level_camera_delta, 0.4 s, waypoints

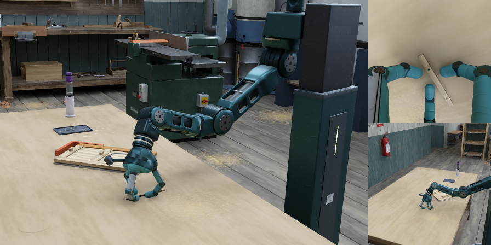R -113 595 1353, -1 100 0, 39 0 92, 33, tips 0 -24 136, 25 14 136, -19 11 136. Base. Camera 593, 1 26 97, 100 -3 0

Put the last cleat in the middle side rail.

R500504500500500500489t500505500i494496501m504498500 B500500500
